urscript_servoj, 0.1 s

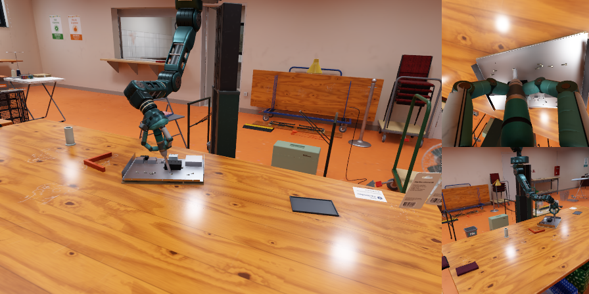R joints -60 30 64 50 -82 115, 213 470 120, -25 4 -97, 58 -79 -18, 24, tips 0 -20 136, 19 11 136, -17 10 136. Torso joints 747. Base. Camera 199 1485 494, -19 -92 -34, -98 19 5
servoj([-1.0514, 0.5272, 1.1257, 0.8718, -1.4312, 2.0079])
rq_move(214)
set_thumb([0.000, -0.020, 0.136])
set_index([0.019, 0.011, 0.136])
set_middle([-0.017, 0.010, 0.136])
set_torso([0.747])
set_base([0.000, 0.000, 0.0000])

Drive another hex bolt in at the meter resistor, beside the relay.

servoj([-1.0420, 0.5299, 1.1168, 0.8737, -1.4346, 1.9976])
rq_move(240)
set_thumb([0.000, -0.005, 0.124])
set_index([0.005, -0.006, 0.124])
set_middle([-0.005, -0.006, 0.123])
set_base([0.000, 0.000, 0.0001])
